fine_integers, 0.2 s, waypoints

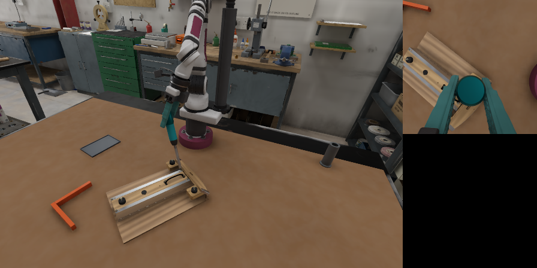R 237 -14 220, 20 -25 -95, -98 3 -22, 34. Camera 785 337 599, -78 -30 -55, -39 92 4
23742,-1369,22024,21132,-22334,5078,3428

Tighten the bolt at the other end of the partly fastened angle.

24448,-293,22808,20802,-21738,5226,2497
